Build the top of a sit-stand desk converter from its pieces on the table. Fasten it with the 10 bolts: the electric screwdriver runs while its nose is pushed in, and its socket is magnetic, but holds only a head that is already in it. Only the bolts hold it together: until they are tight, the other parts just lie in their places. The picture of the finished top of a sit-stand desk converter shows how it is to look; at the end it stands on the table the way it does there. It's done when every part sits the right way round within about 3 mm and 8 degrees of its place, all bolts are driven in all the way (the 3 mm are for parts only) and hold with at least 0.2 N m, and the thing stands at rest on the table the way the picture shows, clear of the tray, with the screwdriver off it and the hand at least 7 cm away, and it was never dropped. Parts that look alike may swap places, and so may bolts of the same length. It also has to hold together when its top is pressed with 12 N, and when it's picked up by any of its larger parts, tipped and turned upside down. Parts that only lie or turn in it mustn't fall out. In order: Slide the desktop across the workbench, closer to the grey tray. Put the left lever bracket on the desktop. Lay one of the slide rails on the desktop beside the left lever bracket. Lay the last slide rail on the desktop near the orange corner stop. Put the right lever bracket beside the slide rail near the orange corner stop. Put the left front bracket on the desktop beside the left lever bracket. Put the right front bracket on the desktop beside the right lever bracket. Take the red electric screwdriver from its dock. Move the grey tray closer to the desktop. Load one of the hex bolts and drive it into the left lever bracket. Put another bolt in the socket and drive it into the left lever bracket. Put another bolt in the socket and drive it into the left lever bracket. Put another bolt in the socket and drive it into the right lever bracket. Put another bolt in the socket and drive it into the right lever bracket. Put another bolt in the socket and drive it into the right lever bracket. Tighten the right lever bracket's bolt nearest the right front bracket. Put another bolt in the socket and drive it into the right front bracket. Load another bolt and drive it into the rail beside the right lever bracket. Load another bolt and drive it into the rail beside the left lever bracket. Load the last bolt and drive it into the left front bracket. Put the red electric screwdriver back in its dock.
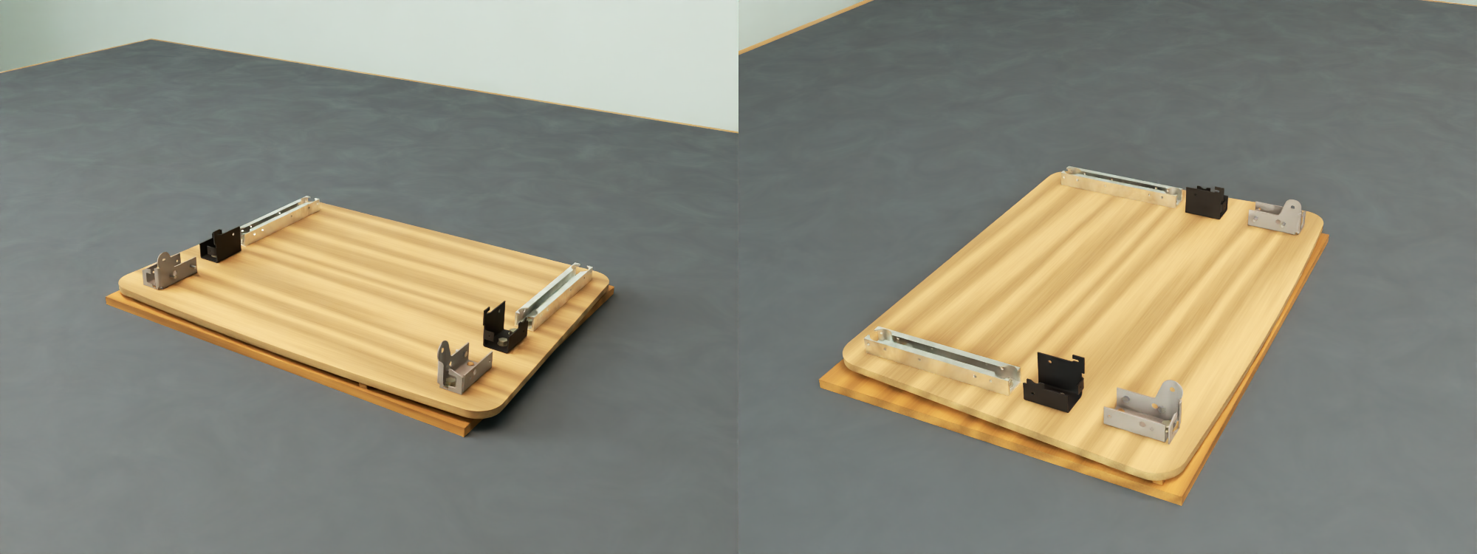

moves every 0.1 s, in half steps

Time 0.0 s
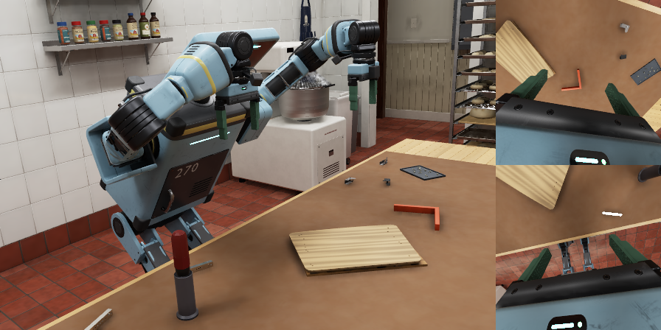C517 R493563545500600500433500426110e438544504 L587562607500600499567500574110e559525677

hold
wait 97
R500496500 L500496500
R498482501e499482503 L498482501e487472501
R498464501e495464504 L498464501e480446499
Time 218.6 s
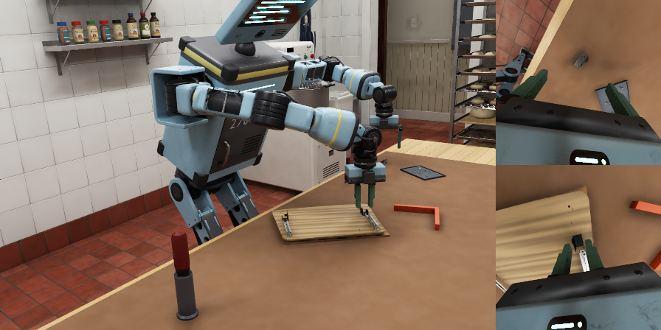C517 R583635583500600500600500504027e513553563 L636625715500600499595500470110e589548771

L503504520
L503502507
hold
L500500500
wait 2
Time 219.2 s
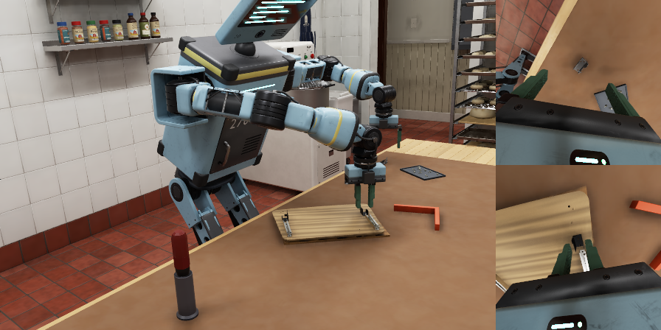C517 R583635583499600500600501504027e513553563 L636626717500600500595500470110e588547772

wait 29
L500502500500502500486
L501506502500512500500
L503512503500524500460
L506520504500536500466
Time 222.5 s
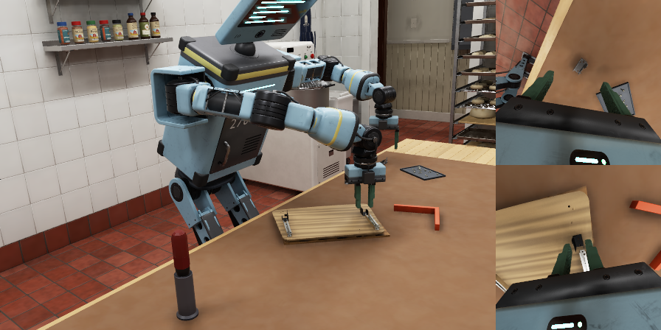C517 R583635583499600500600500504027e514553563 L636627717500600499592500461082e588547772

L507528506500544500460
L507530506500542500471
L506528504502534499484
L503520501499520498500
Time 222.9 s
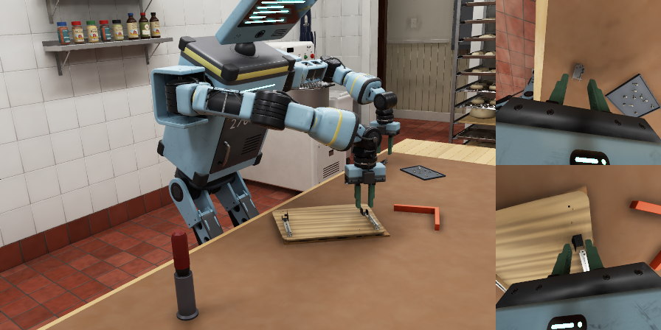C517 R583635583499600500600501504027e514553563 L638633718500600500576500435037e590548770

L501512502500508500500
L501504502
hold
hold
hold
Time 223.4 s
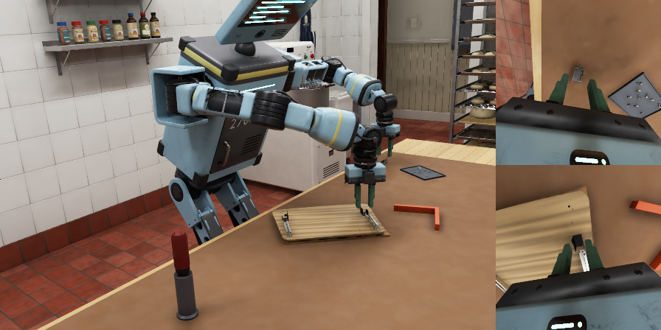C517 R583635583499600500600501504027e514553563 L638635718500600500574500433037e590549770

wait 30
L500502500
L500504500
L500508500
L500514500
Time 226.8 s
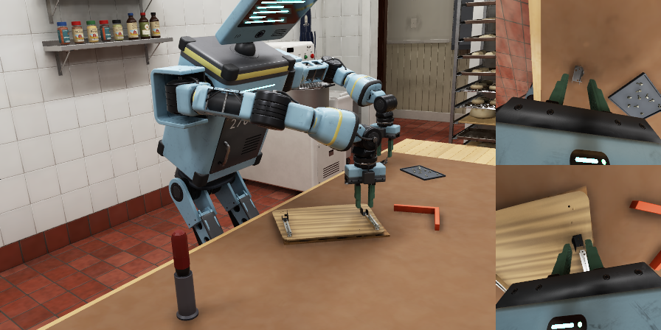C517 R583635583499600500600500504027e514553563 L638636718500600500574500433037e590549769

L500520500
L500524500
L500524500
L501522502
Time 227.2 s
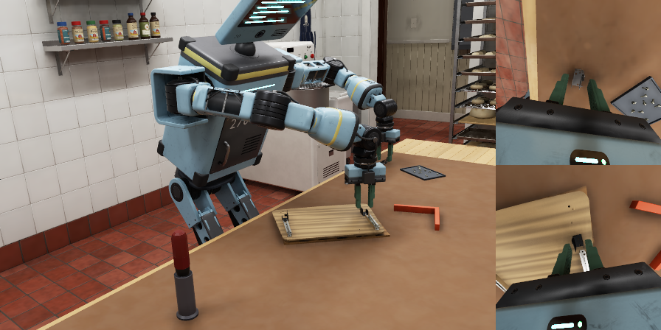C517 R583635583499600500600501504027e514553563 L638641718500600500574500433037e592550768

L501518502
L500512500
L500506500
hold
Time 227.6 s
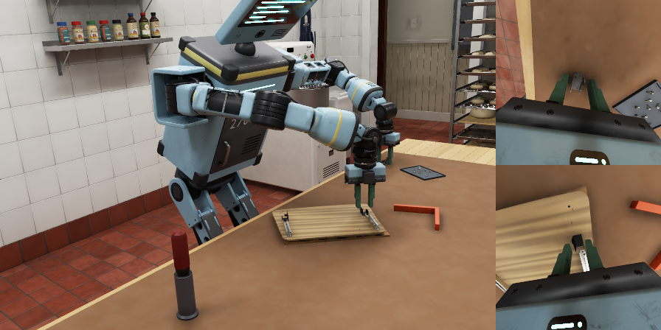C517 R583635583499600500600501504027e514553563 L638643718500600500574500433037e593550767

hold
L500500500499500498463
hold
hold
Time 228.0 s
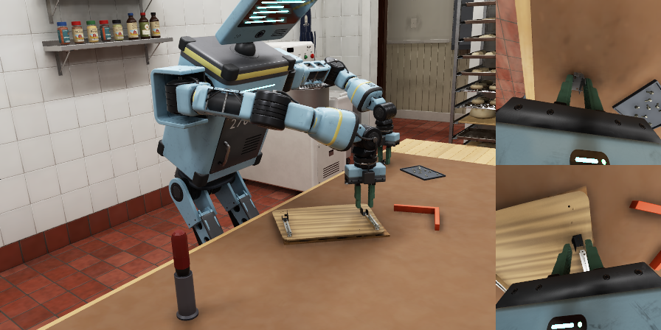C517 R583635583499600500600500504027e514553563 L638644719501600500574499433022e592550768

hold
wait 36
L500498500
R500498500 L500490500
R500494500 L500480500
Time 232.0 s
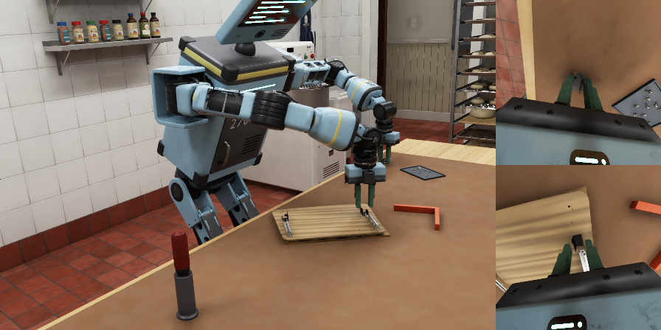C517 R583635583499600500600501504027e513553563 L638642719501600500574499433021e592550768

R498490501 L500466500
R497486497500500500505 L496456495
R493484494 L489454487501498502500
R490480491 L478458476500496500500
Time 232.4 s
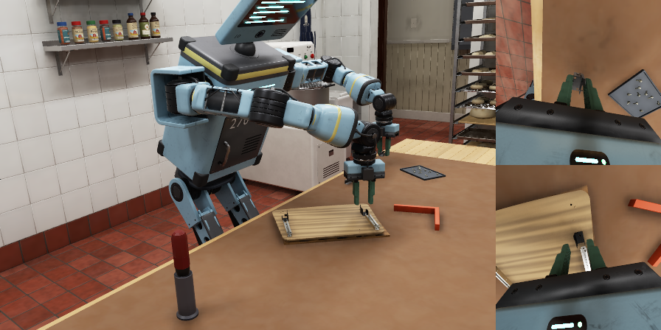C517 R582631582500600500600500504032e513551561 L636633717500600500575500434021e590548770

R484478487 L463470459500494500500
R477476485500500500504 L448484447500490500500
R472476483 L440494438500488500500
R471476479500500500505 L436498433500488500500
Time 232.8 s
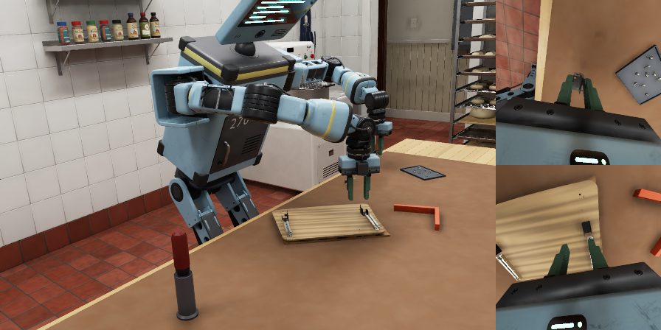C517 R576626579500600500600500504041e508547556 L624629704501600500580499440021e591548769

R467478476e468476472 L437498430499488498500
R465478475500500500505 L437498430499488498500
R464478473 L432500430500488500500
R463480471500500500506 L432500430500488500500
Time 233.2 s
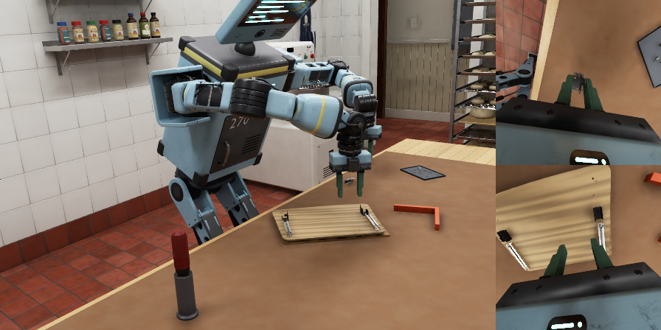C517 R569621573500600500600500504051e500542550 L610629689502600500585498447021e597551763

R463478471 L434500429500488500500e541520446
R464478473500500500505e463478476 L436502428500488500500
R464476473 L434500429499488498500
R466474472500500500505 L432500430499488498500
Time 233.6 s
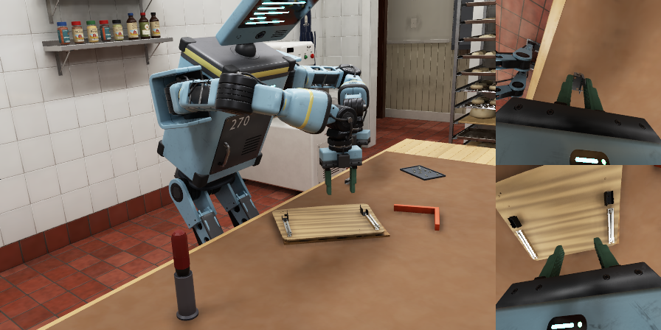C517 R562617568501600500600499504057e492538544 L597629675503600500589497454021e606556749

R464480473 L432502430500488500500
R466478472501500502505 L434502429500488500500
R466478472 L432502430497488499500
R467478474500500500506e460482485 L433500432497488499500
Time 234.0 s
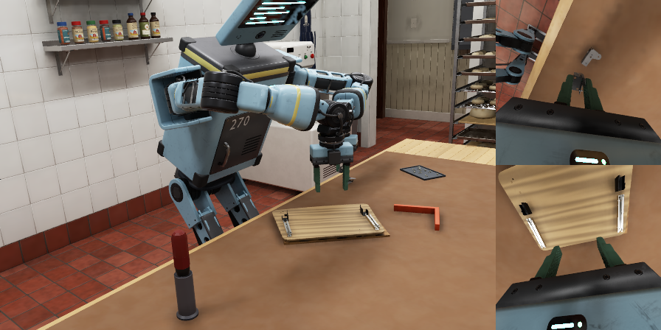C517 R553611561500600500600500504072e483536540 L580629657504600500593496464021e613563728

R465478475 L432500430500488500500
R464480473500500500505 L435500431500488500500
R463478471 L435500431499488498500
R462478474501500502505 L436500433499488498500
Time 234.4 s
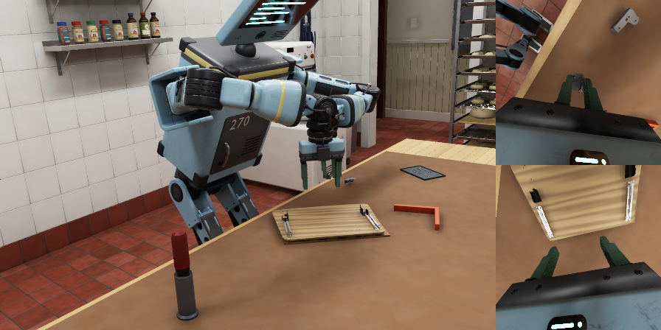C517 R545606555501600500600499504083e473533537 L566629642505600500596495472021e613571703

R462478474 L433500432499488498500e474518394
R464478473500500500505 L432500430497488499500
R465478471 L434500429497488499500
R464480473500500500505 L437500432499488498500
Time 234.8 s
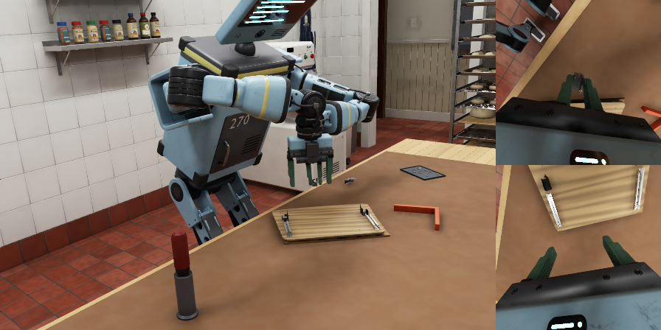C517 R537601549501600500600499504093e463531535 L551630626506600500598494482021e606575680

R465476475 L437498432499488498500
R465476475500500500506 L436500433497488499500
R465476475e461488500 L437500430497488499500e444504421
R465476475500500500505 L437498430497488499500
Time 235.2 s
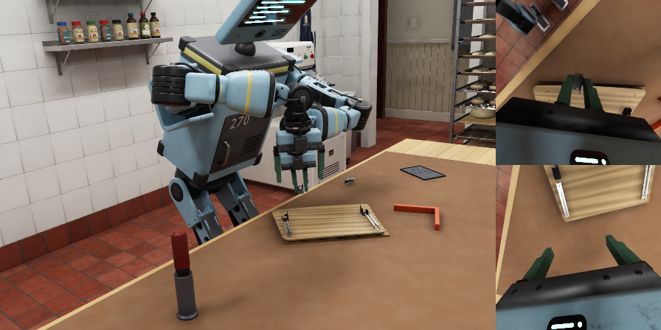C517 R530597544501600500600499504099e454529534 L538629613507600500599493490021e594578661

R467476474 L436498435497488499500
R469476475500500500503 L438500440500490500500
R472480478 L447506445500492500500
R478486483 L462514457497492499500
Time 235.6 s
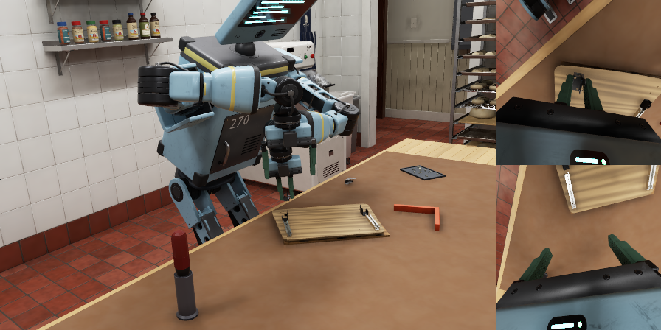C517 R522591538501600500600499504107e446529534 L524630598508600501600492499021e580579648

R482490488 L477522473
R486492491501500502503 L486522486
R491492493 L492518495
R494494496 L497514499
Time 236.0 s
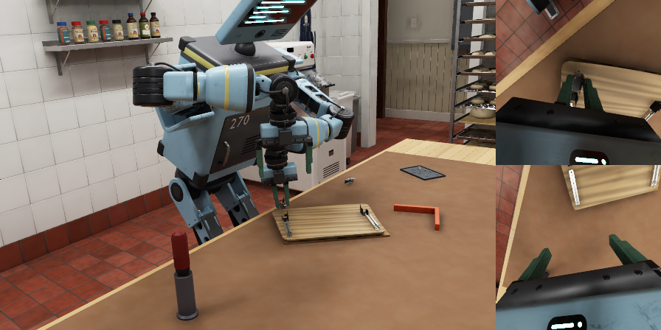C517 R520589536500600501600500504110e443529534 L521635595508600500600492500021e575581645

hold
hold
hold
L500500500500498500500
hold
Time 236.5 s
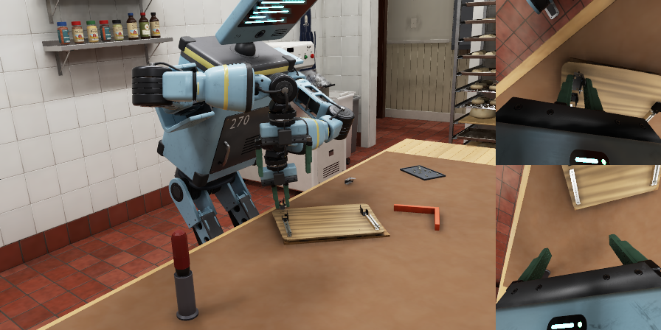C517 R519589536500600501600500504110e442529534 L521635595508600500600492500021e575581645

hold
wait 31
L502502499
L502506499
L501510502
